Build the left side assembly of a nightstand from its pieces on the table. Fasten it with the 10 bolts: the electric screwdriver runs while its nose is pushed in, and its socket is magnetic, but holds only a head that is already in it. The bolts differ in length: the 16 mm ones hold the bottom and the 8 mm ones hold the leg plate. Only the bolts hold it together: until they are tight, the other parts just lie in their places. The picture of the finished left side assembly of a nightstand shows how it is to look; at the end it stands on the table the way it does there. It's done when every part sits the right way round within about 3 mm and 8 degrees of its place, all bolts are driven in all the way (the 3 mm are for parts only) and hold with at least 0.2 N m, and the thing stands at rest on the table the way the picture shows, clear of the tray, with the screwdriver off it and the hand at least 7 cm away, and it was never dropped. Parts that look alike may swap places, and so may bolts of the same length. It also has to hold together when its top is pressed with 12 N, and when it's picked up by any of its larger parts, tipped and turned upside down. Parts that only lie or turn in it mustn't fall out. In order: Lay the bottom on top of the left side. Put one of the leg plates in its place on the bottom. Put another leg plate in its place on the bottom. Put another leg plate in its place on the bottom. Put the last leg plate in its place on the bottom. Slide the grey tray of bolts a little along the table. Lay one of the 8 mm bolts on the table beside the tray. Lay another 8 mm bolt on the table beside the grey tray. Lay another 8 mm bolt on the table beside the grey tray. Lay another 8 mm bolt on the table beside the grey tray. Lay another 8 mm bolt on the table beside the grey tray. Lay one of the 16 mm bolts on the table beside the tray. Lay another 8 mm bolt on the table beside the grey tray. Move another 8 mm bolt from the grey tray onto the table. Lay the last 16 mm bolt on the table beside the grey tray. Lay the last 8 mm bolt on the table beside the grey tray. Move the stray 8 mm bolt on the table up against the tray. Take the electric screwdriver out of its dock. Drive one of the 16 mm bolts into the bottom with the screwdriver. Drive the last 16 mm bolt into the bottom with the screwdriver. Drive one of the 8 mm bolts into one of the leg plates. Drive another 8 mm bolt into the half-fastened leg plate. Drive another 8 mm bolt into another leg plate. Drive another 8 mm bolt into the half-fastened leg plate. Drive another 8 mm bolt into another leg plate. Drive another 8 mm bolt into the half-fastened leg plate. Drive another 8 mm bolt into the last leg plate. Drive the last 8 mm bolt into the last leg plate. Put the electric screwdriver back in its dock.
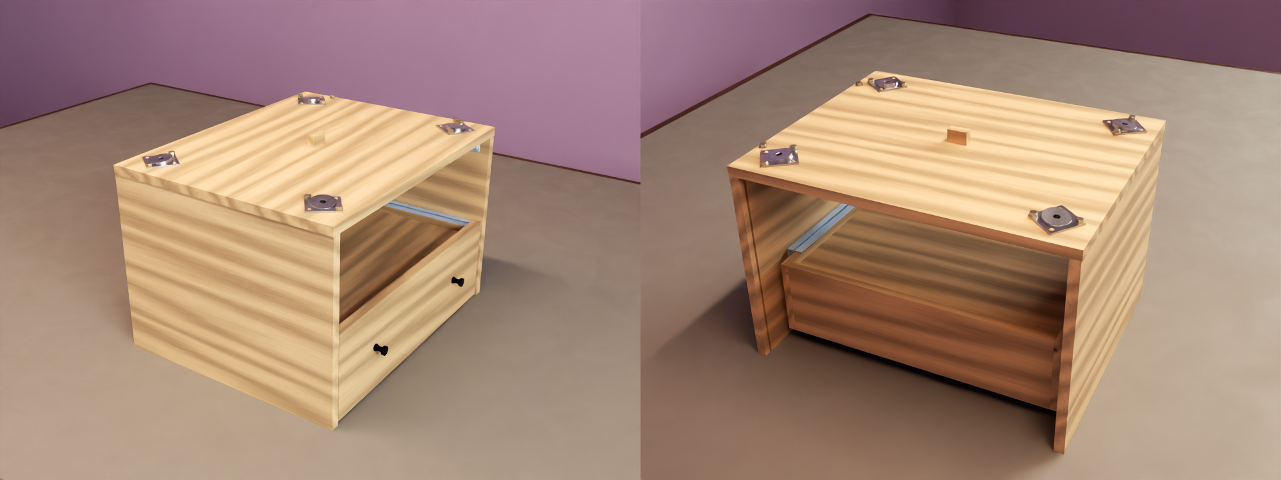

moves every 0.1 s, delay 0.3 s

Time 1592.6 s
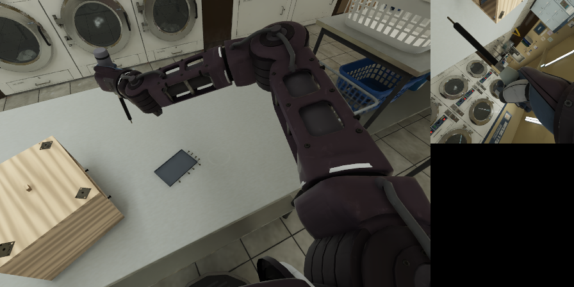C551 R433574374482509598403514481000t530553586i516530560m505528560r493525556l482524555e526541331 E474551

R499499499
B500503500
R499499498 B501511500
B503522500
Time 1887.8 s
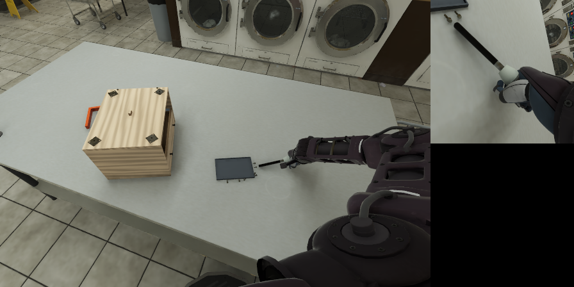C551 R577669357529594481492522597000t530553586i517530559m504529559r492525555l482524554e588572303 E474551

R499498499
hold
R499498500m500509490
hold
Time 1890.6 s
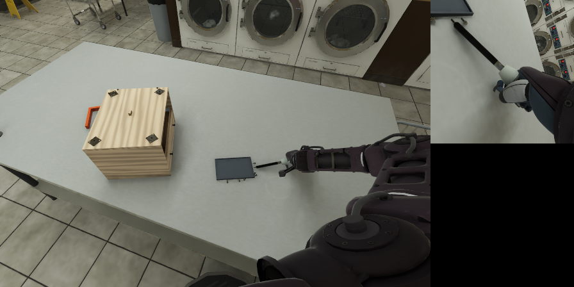C551 R575670357529596494489509599000t530553586i517530559m505529559r493525555l482524554e589573301 E474551

hold
R499499499i500509488
hold
hold
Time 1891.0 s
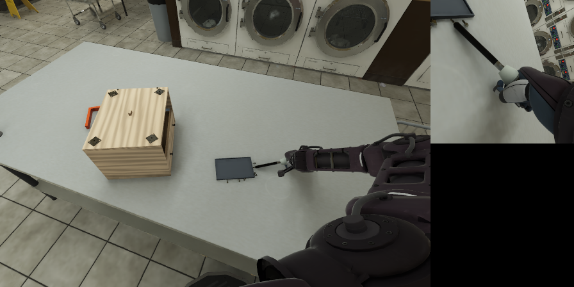C551 R574670357529596494489509599000t530553586i517530559m505529559r493525555l482524554e589574301 E474551

hold
Ri501509487
hold
hold
R498499500
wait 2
Rl500509485
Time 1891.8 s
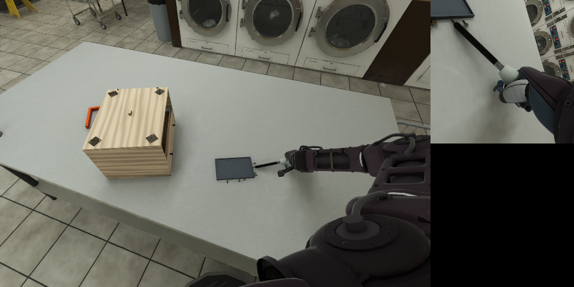C551 R574670357529596494489509599000t529554586i516530559m505529559r493525555l482525554e589574301 E474551

hold
Ri502509487
hold
hold
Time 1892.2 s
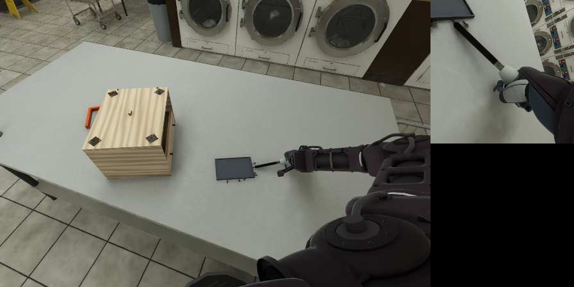C551 R574670358529596494489509599000t529554586i516530559m505529559r493525555l482524554e589574301 E474551

hold
hold
Ri501509487
R498499500
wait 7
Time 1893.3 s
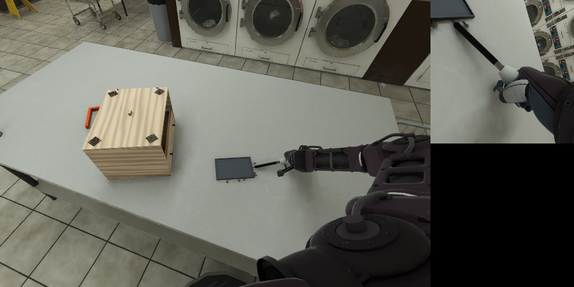C551 R573670358529596494488509599000t530553586i517530559m505529559r493525555l482524554e589574301 E474551

hold
hold
hold
R498499500502500499500
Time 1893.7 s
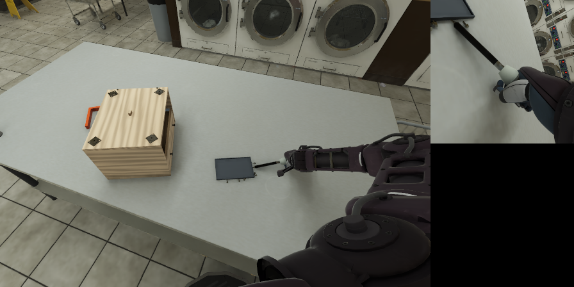C551 R573670358529596494488509599000t530553586i517530559m505529559r493525555l482524554e589574301 E474551

R498499501505498499500
R498500503508497500500
R498500503510496500500
R498499503510496499500
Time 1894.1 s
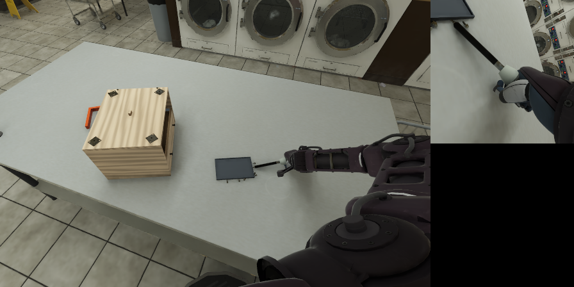C551 R573670358529596496488508599000t530553586i517530559m505529559r493525555l482524554e589574301 E474551

R499498503510496499500
R499499503510496499500
R499499503510496500500
R498499502507497500500
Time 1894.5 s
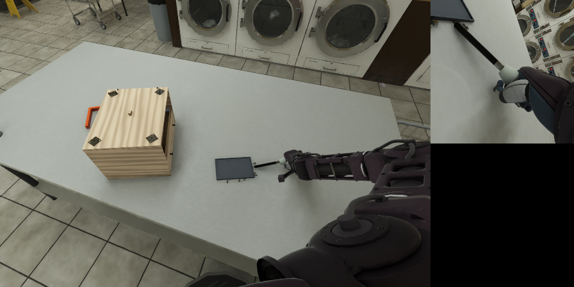C551 R573670360529595511483494598000t530553586i517530559m505529559r493525555l482524554e590576299 E474551

hold
R499499500501500499500
R499498499
R499497499
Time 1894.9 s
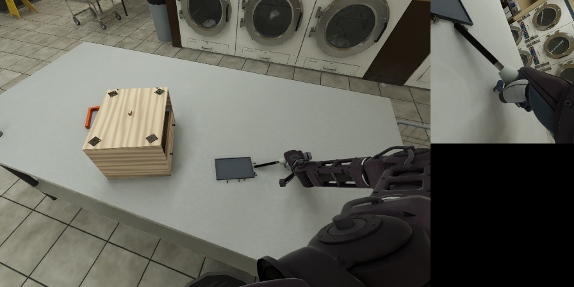C551 R573670362528593523478483596000t530553586i517530559m505529559r493525555l482524554e590578297 E474551

R499497500
Rm499509490
R501499500
R503499499
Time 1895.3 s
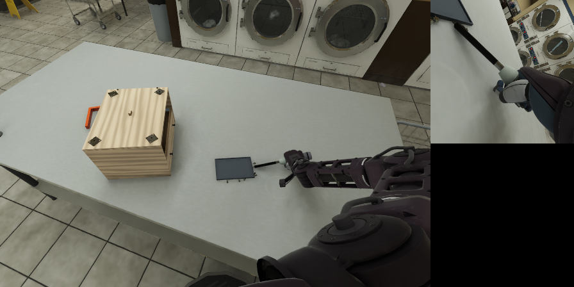C551 R573670361528593523478483596000t530553586i517530559m505529559r493525555l482524554e590578297 E474551

R505498499
R505497499m500509490
hold
R500498499
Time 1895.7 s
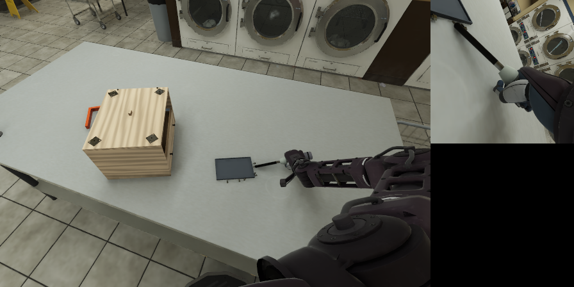C551 R574670362529593523478483596000t530553586i517530559m504529559r493525555l482524554e590578297 E474551

hold
hold
Ri500509487
hold
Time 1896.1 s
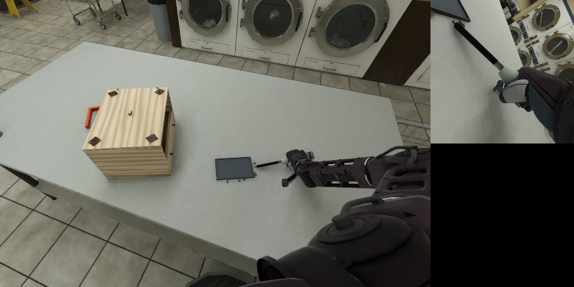C551 R575670361529593523478483596000t530553586i517530559m504529559r493525555l482524554e591577297 E474551

hold
hold
hold
Ri501509486
hold
hold
hold
hold
Rm500509490
hold
hold
Ri502509487
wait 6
Ri501509487
hold
hold
hold
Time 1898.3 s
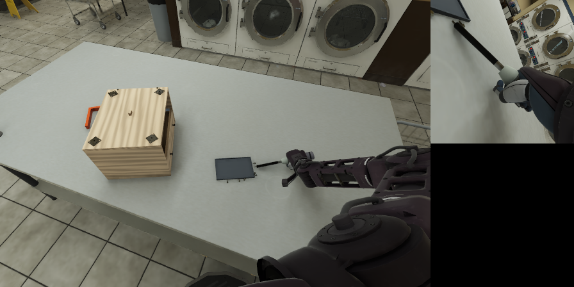C551 R575670361529593523478483596000t530553586i517530559m505529559r493525555l482524554e591577297 E474551

R502495499
R505489499
R508482500
R509476500
R503472501501498499500
R491469504503496497500
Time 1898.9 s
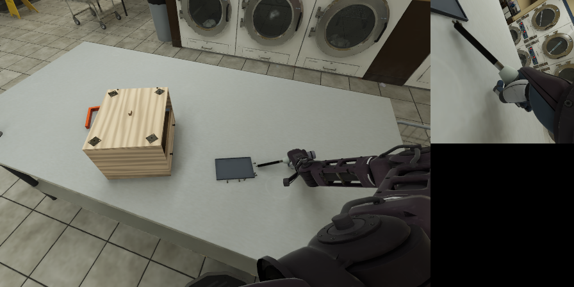C551 R576668361529593523478483596000t530553586i517530559m505529559r493525555l482524554e592575296 E474551

R477469507505493494500
R466470509506490491500
R460471509507489490500
R458472509507489490500
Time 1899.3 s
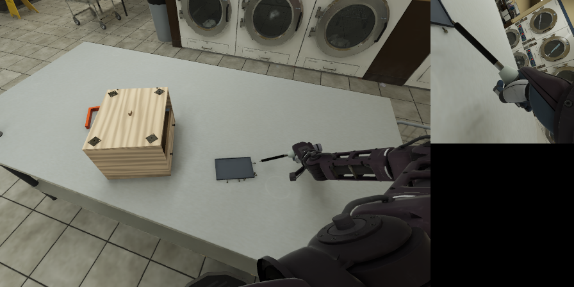C551 R577657362530592526475481595000t530553586i517530559m505529559r493525555l482524554e596567295 E474551

R458472509507489490500
R457471510508489490500i500509487
R458470510508489490500
R459471509507489490500e490504512
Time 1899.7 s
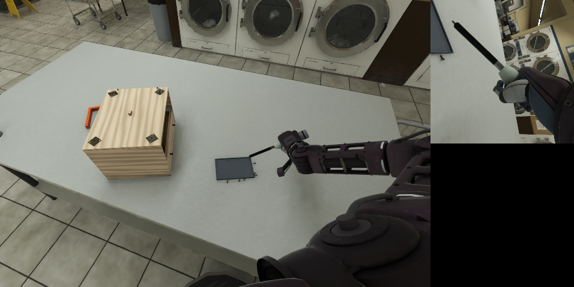C551 R562645367537584539458477588000t530553586i517530559m505529559r493525555l482524554e595566297 E474551

R461471509507489490500
R460471510508489490500
R460471510508489490500i501509487m500509491
R459472509507489491500
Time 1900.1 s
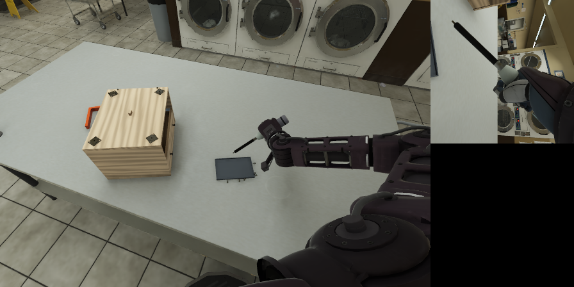C551 R545632371542573554441476577000t529553586i516530559m505529559r493525555l482524554e591569301 E474551

R460471509507489491500
R460471508507488490500
R460471508507488490500
R460472509508489490500
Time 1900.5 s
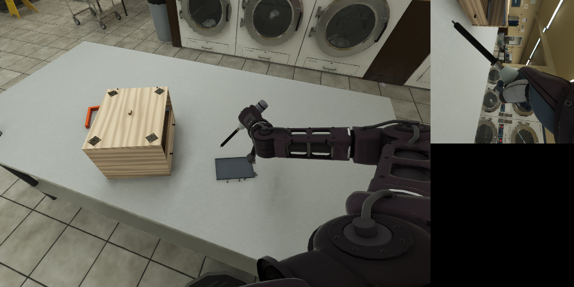C551 R529620376542560568427478564000t529553586i516530559m505529559r493525555l482524554e585571307 E474551

R461472510508489490500e480497516
R462471509507489490500
R462471508507489491500
R460472508507489491500
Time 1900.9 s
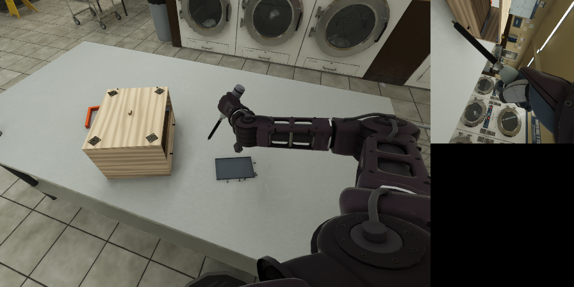C551 R512608381538546581414484549000t529553586i516530559m505529559r493525555l482524554e577573313 E474551

R460471508507488490500i502509487
R460472508507488490500
R461471509507489490500
R462471509507489490500
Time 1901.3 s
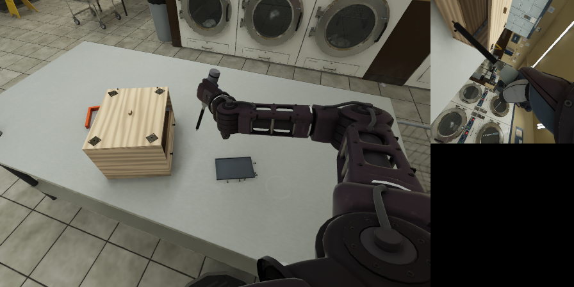C551 R496596386530531590406493533000t529553586i516530559m505529559r493525555l482524554e568571319 E474551

R462470508507489490500e476481512
R461470508507489491500i501509487
R470477506506491493500
R486489502
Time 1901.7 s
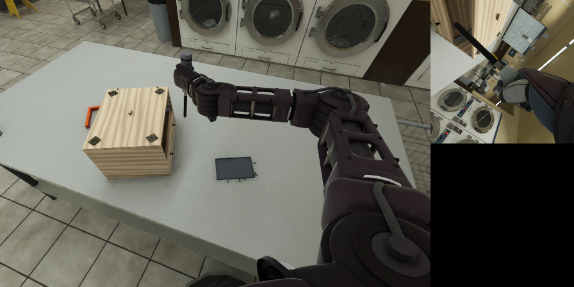C551 R480584390518518597402505518000t530553586i517530559m505529559r493525555l482524554e558567325 E474551

R498497499
Rm499509490
hold
hold
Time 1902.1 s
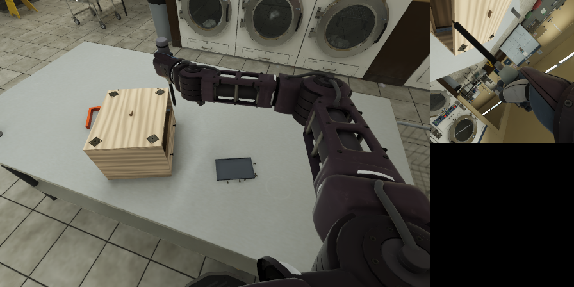C551 R468576393508508599401514507000t530553586i517530559m505529559r493525555l482524554e550562328 E474551

B501501500
R499499498499500500500 B505505500
B513513500
Rm500509491 B522521500
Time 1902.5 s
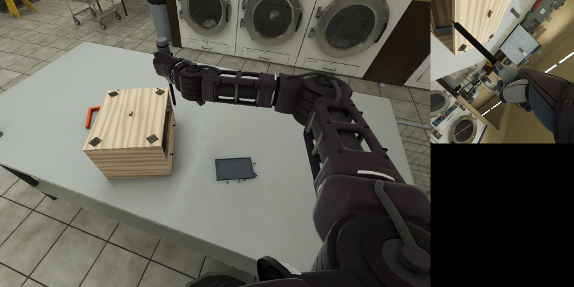C551 R468576393508508599401514507000t530553586i517530559m504529559r493525555l482524554e550562328 E474551

B529529500
B536536500
B541540499
Ri500509487 B544543499
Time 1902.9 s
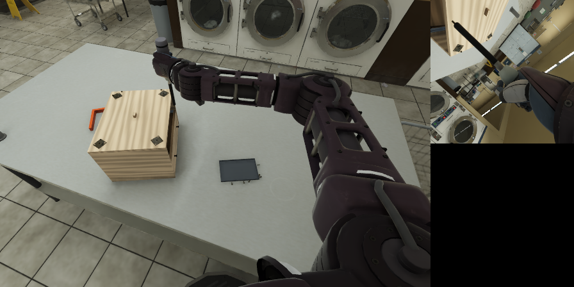C551 R467575393508509599401514506000t530553586i517530559m504529559r493525555l482524554e548562329 E474551

R501499500 B545545500
B545545500
Ri501509487 B542542500
B539539499
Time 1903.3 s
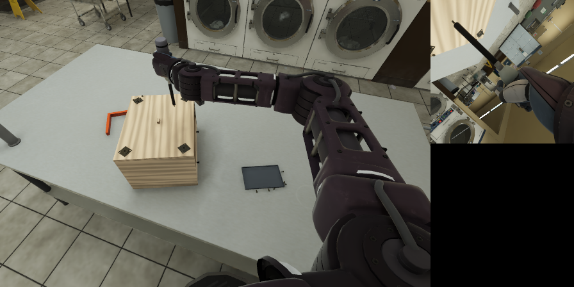C551 R467576393508509599401514506000t530553586i517530559m505529559r493525555l482524554e550562328 E474551

B534533499
B527526500
B519519500
B510511500
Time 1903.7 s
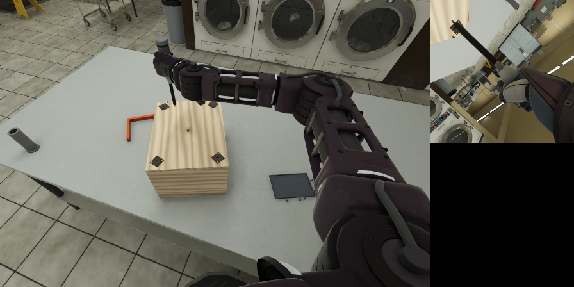C551 R468576393508509599401514507000t529553586i516530559m505529559r493525555l482524554e551562328 E474551

hold
hold
Rl501509485
hold
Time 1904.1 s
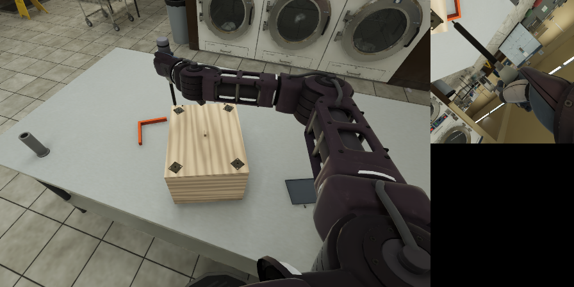C552 R468576393508509599401514507000t529553586i516530559m505529559r493525555l482524554e552562328 E474551

hold
hold
hold
Rl500509486
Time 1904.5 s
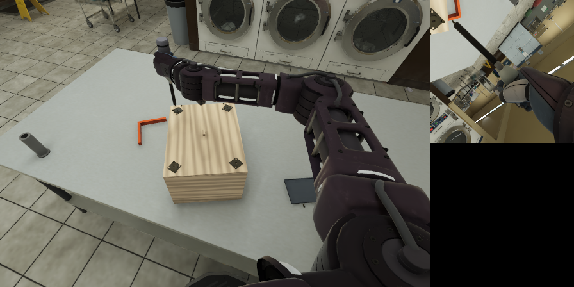C551 R468576393508509599401514507000t529553586i516530559m505529559r493525555l482525554e550562328 E474551

hold
hold
hold
hold
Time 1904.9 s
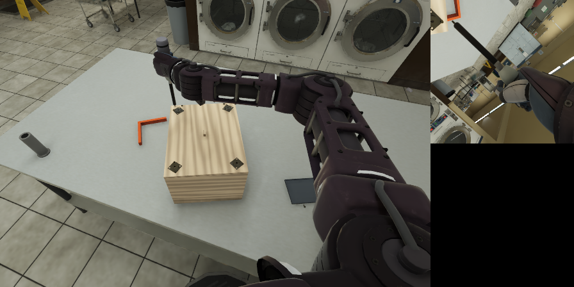C551 R468576393508509599401514507000t529553586i516530559m505529559r493525555l483525554e550562328 E474551

R498503498
R494515497i502509487l499509486
R492523496
R495522496
R498514497i501509487r498510490
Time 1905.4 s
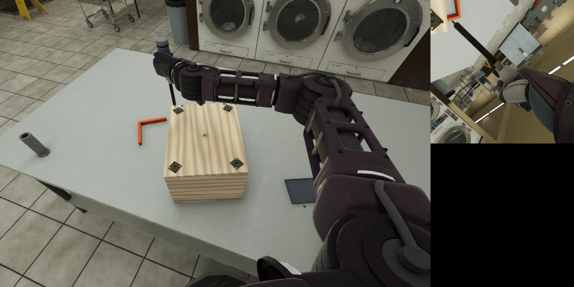C551 R467576393508509599401514507000t529553586i516530559m505529559r493525555l482525554e550562328 E474551

R500506498
hold
hold
Rr499510490
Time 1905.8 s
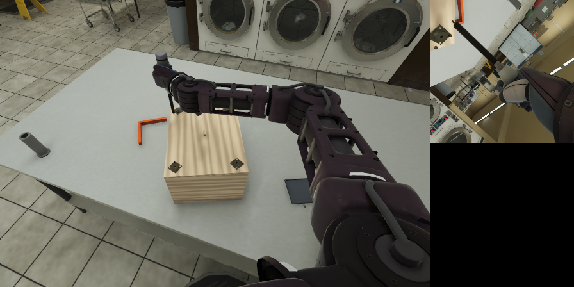C551 R465585393508509599401514507000t530553586i517530559m505529559r492525555l482524554e548568327 E474551

hold
hold
hold
Rl500509486
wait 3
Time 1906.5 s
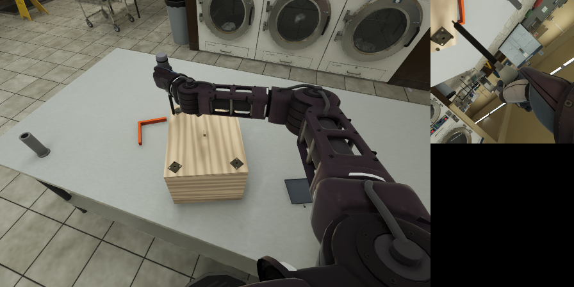C551 R465586393508509599401514507000t530553586i517530559m505529559r492525555l482524554e548568327 E474551

hold
hold
hold
Rr499510490
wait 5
R502499502
R505500507500499500500i500509487
R508500511
R509500512
